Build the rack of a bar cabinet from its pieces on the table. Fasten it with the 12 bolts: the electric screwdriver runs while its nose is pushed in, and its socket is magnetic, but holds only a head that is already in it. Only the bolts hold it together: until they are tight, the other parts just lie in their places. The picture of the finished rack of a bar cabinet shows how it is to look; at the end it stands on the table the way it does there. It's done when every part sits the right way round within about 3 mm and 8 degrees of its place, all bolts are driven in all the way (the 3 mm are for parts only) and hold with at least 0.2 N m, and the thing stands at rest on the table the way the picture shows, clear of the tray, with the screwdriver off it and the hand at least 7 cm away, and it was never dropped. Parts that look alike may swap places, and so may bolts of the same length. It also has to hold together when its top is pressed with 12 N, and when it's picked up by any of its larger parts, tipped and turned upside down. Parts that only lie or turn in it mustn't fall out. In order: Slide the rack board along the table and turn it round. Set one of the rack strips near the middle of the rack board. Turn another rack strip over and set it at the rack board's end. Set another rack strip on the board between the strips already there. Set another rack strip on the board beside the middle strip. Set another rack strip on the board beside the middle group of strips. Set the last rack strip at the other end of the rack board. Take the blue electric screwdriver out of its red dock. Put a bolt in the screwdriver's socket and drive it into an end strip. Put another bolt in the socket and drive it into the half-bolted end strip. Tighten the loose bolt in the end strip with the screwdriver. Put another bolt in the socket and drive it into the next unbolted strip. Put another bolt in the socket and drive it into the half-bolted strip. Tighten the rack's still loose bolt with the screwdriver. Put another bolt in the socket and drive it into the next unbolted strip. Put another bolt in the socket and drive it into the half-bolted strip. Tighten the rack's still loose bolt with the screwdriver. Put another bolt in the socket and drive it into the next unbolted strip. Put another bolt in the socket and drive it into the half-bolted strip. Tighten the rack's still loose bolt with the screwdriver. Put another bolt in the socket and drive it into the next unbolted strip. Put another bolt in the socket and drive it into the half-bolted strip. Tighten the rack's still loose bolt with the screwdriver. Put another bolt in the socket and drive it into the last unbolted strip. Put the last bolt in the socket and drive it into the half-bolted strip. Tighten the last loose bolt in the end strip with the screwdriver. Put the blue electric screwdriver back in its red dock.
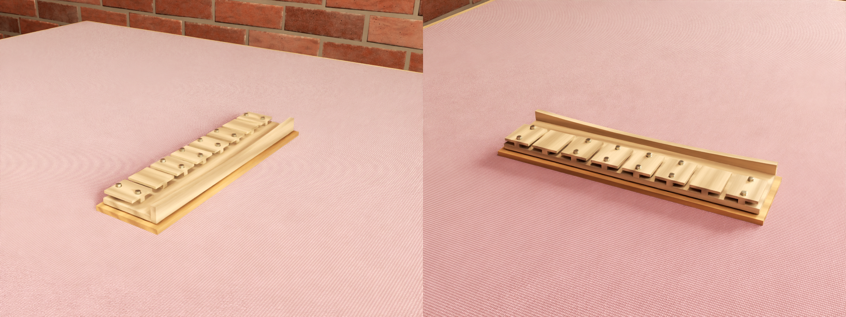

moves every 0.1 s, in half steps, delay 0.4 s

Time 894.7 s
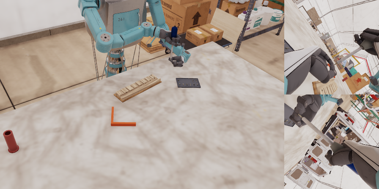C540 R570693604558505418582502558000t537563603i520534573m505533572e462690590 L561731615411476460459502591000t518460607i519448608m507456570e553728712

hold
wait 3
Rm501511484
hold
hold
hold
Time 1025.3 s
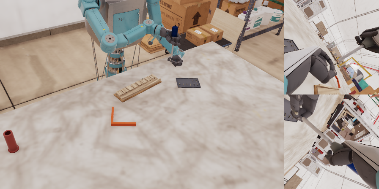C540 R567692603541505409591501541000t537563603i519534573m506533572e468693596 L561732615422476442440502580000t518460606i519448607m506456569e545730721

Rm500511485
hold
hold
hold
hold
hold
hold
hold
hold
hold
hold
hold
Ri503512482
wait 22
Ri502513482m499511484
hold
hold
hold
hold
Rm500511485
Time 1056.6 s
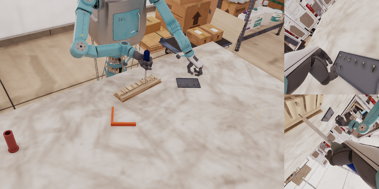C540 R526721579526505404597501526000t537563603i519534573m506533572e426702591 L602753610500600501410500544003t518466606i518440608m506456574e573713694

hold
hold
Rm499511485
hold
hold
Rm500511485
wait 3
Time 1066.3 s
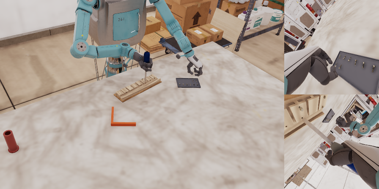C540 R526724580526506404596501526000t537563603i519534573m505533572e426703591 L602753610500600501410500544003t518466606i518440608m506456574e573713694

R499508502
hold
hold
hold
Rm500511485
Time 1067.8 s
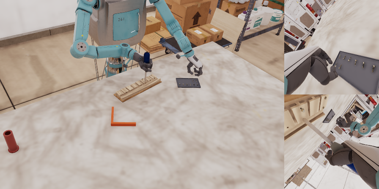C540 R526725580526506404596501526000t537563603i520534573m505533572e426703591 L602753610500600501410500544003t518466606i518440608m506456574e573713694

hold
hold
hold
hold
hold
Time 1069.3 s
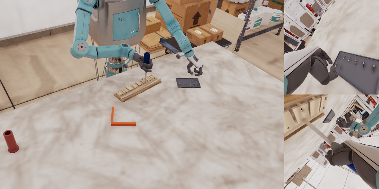C540 R527725580526506404596501526000t537563603i519534573m505533572e426703591 L602753610500600501410500544003t518466606i518440608m506456574e573713694

hold
hold
Rm501511484
Ri503512482
hold
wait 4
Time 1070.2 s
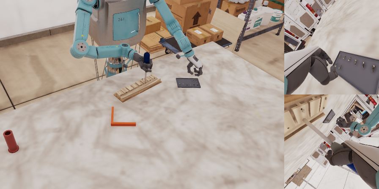C540 R526725580526506404596501526000t537563603i520534573m506533572e426704591 L602753610500600501410500544003t518466606i518440608m506456574e573713694

R499504502m500511484
R499502502499500502500
R501500503
R505500503497500505500
R511500504497500510500
R518500505497500514500
R521500507495500518500
R527502508494500524500
R532502509492500527500e550488493
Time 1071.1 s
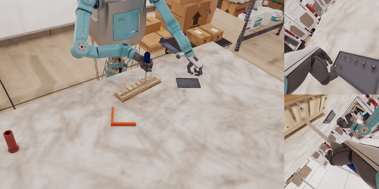C540 R527724580526506404596505526000t537563603i520534573m505533572e427703591 L602753610500600501410500544003t518466606i518440608m506456574e573713694

R534506509493500528500 L500500500
R532508509493500528500
R530508508493500528500
R530508508493500528500
R527506506494500524500
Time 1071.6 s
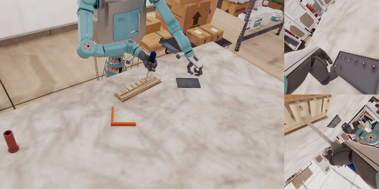C540 R534725582525505403593525526000t537563603i520534573m506533572e436702590 L602753610500600501410500544003t518466606i518440608m506456574e573713694

R519504506495498518500
R510498503497498510500
R502492501501500503500i502512482
R492486498504500493500
R484482496507500483500
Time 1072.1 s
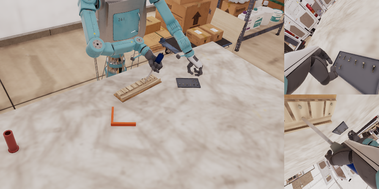C540 R542727584524504403585548523000t537563603i520534573m506533572e449700591 L602753610500600501410500544003t518466606i518440608m506456574e573713694

R474482493508500477500
R468482491508500473500
R464486491509500468500m500511485e445504492
R462488490509500466500
R462490490509500468500
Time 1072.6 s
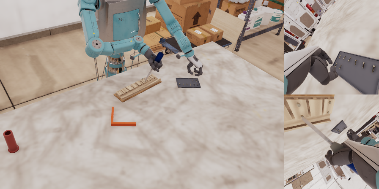C540 R540724584524505403587543524000t537563603i519534573m506533572e448699591 L602753610500600501410500544003t518466606i518440608m506456574e573713694

R464492491508500470500
R465492501506500476500
R465492510505500482500
R468494517504500489500
R473496519502500492500
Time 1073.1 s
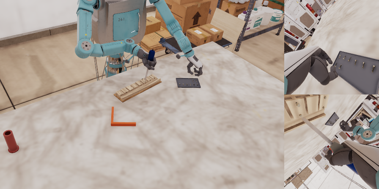C540 R531721581526505404595515526000t537563603i519534573m505533572e433701589 L602753610500600501410500544003t518466606i518440608m506456574e573713694

R481500517
R490504510
R497504505
hold
R502502501
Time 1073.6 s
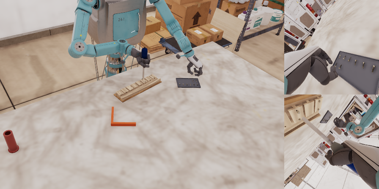C540 R522720584527505404596501527000t537563603i519534573m505533572e423703591 L602753610500600501410500544003t518466606i518440608m506456574e573713694

hold
hold
hold
hold
hold
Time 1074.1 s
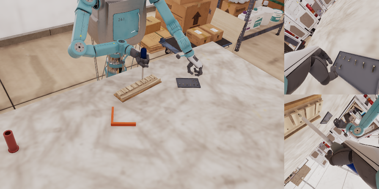C540 R522721585527504404596502527000t537563603i519534573m505533572e423704592 L602753610500600501410500544003t518466606i518440608m506456574e573713694

hold
hold
hold
hold
hold
hold
hold
hold
hold
hold
hold
hold
hold
hold
hold
hold
hold
hold
hold
hold
hold
hold
hold
Ri502512481
hold
hold
hold
hold
hold
hold
hold
hold
Ri502513482
hold
hold
hold
hold
hold
hold
hold
hold
hold
hold
hold
Ri503513482
hold
hold
hold
hold
hold
hold
hold
hold
hold
hold
hold
hold
hold
Ri502513483
hold
hold
hold
hold
hold
hold
hold
hold
hold
hold
hold
hold
hold
Ri503513482
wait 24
Ri502513482
hold
hold
hold
hold
hold
hold
Rm500511486
hold
hold
hold
Rm500511485
hold
hold
hold
hold
hold
hold
hold
hold
hold
hold
hold
hold
hold
hold
hold
Rm501511485
hold
hold
R499500502
R499502502e504496497
R499504502
R500504500m500511484
R500506500
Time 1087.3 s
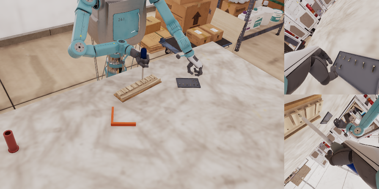C540 R522721585527504404596502527000t537563603i519534573m506533572e423704592 L602753610500600501410500544003t518466606i518440608m506456574e573713694

R500504500i503512482
R500504500
R500504500
R500504500
R500506500
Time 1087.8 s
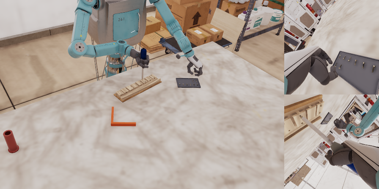C540 R522722585527504404596502527000t537563603i519534573m506533572e423704592 L602753610500600501410500544003t518466606i518440608m506456574e573713694

hold
R500504500
R500506500
R500508500
R499508502
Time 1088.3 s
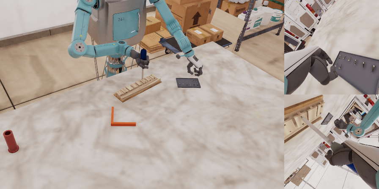C540 R522723585527505404596502527000t537563603i520534573m506533572e423704592 L602753610500600501410500544003t518466606i518440608m506456574e573713694

hold
hold
hold
hold
Rm500511485
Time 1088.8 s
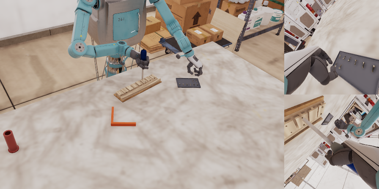C540 R522724585527505404596501527000t537563603i520534573m506533572e423704592 L602753610500600501410500544003t518466606i518440608m506456574e573713694

R499506502
hold
R500508500
hold
hold
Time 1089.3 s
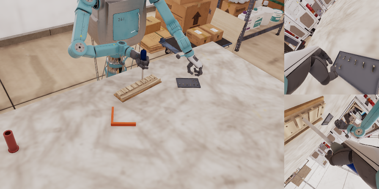C540 R522724585527505404596502527000t537563603i520534573m505533572e423704592 L602753610500600501410500544003t518466606i518440608m506456574e573713694

R499506502
hold
Ri502513482
hold
R500508500
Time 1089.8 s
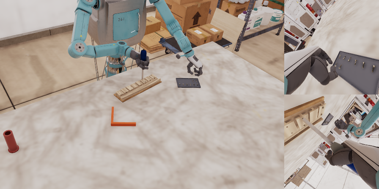C540 R522724585527505404596501527000t537563603i520534573m505533572e423704593 L602753610500600501410500544003t518466606i518440608m506456574e573713694

hold
hold
R499506502
hold
R499508502
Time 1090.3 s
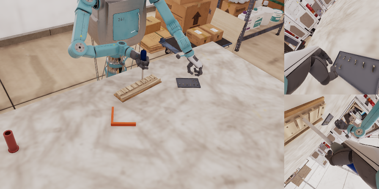C540 R522724585527505404596501527000t537563603i519534573m505533572e423705593 L602753610500600501410500544003t518466606i518440608m506456574e573713694

hold
hold
hold
hold
hold
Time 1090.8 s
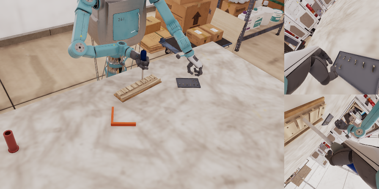C540 R522725585527505404596501527000t537563603i519534573m505533572e423705593 L602753610500600501410500544003t518466606i518440608m506456574e573713694

hold
hold
hold
R499506502i503512482
hold
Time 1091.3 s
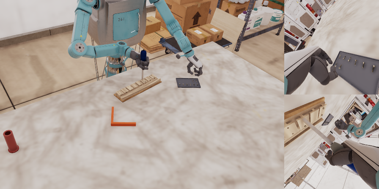C540 R522725585527505404596501527000t537563603i519534573m505533572e423705593 L602753610500600501410500544003t518466606i518440608m506456574e573713694

hold
hold
Rm501511484
hold
hold
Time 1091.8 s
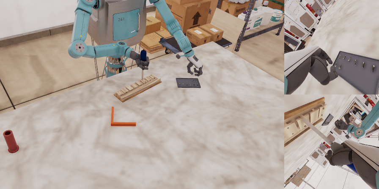C540 R522725585527505404596501527000t537563603i519534573m505533572e423705593 L602753610500600501410500544003t518466606i518440608m506456574e573713694

hold
hold
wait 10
R501504503
R501502503m500511484
R503500502499500502500
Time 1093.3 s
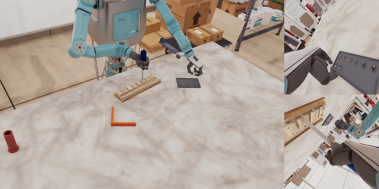C540 R522725585527505404596502527000t537563603i519534573m506533572e423705593 L602753610500600501410500544003t518466606i518440608m506456574e573713694

R507500504499500506500
R511498504497500510500
R518500505497500514500
R524500506494500519500
R527502508494500524500
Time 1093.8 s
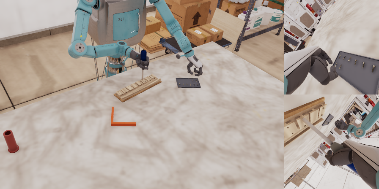C540 R522725585527505404596502527000t537563603i519534573m505533572e423705593 L602753610500600501410500544003t518466606i518440608m506456574e573713694

R532502509494500527500
R532506509493502528500i502512482e554492498
R532508509492500527500
R532508509493500528500
R528508507494500527500
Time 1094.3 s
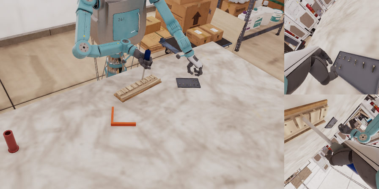C540 R527724587526505404595518527000t537563603i520534573m505533572e430704592 L602753610500600501410500544003t518466606i518440608m506456574e573713694

R524506506495500522500
R519504506495500518500
R512498502499500511500
R503492499501500503500
R492486498504500493500
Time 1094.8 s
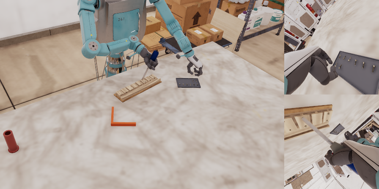C540 R535726589525505403587543524000t537563603i519534573m505533572e443703592 L602753610500600501410500544003t518466606i518440608m506456574e573713694

R484484496506500485500
R474484493508500477500
R468484491508500473500
R465484492508500470500e448502492
R465486492509500468500m500511485
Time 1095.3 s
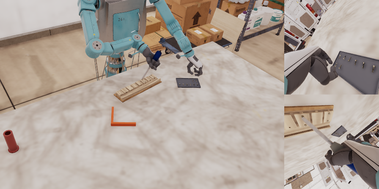C540 R537726589524504403584549523000t537563603i519534573m505533572e447702592 L602753610500600501410500544003t518466606i518440608m506456574e573713694

R465490490509500468500
R465492490509500471500i503512481
R470496492507500474500
R475498495506500481500
R483498497503500486500
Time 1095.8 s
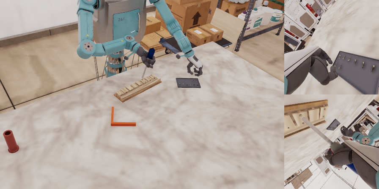C540 R529722587526505403593525526000t537563603i519534573m505533572e434703591 L602753610500600501410500544003t518466606i518440608m506456574e573713694

R490498497502500492500
hold
hold
hold
hold
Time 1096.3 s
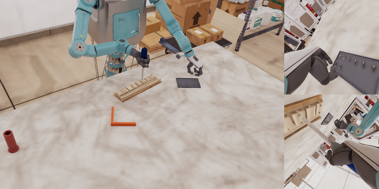C540 R522721585527505404596503527000t537563603i520534573m505533572e423704592 L602753610500600501410500544003t518466606i518440608m506456574e573713694

hold
hold
Ri502512482
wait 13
Ri502513482
hold
hold
Rm501511485
hold
hold
hold
Rm500511485
Ri503513482
hold
hold
hold
hold
hold
hold
hold
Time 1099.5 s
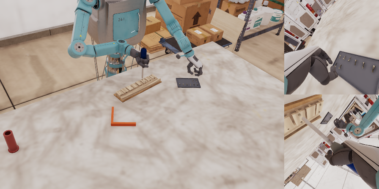C540 R522721585527504404596502527000t537563603i519534573m506533572e423704592 L602753610500600501410500544003t518466606i518440608m506456574e573713694

hold
hold
hold
hold
Ri502513483
hold
hold
Rm500511485
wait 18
Ri503512482
hold
hold
hold
hold
hold
hold
hold
hold
L501502498
L500508496
L499518493500498500500
L501528489
L501532489500498500500
L501532489498498499500
L500528491498498499500
L500522496
Ri502513482 L498514499
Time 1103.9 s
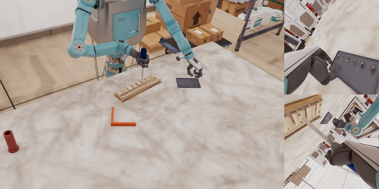C540 R522721585527504404596502527000t537563603i520534573m506533572e423704592 L602757609500600501410499543003t518466606i518440608m506456574e571713692

L499512502
L500508500
L500504500
L500502500
hold
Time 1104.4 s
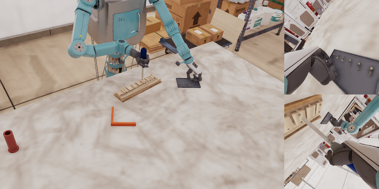C540 R522721585527505404596502527000t537563603i520534573m506533572e423704592 L602763607500600500409500542003t518466606i518440608m506456574e569714690

hold
Li500500501
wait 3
Lt500495500i501505500
hold
Li500505500
Li500505500
hold
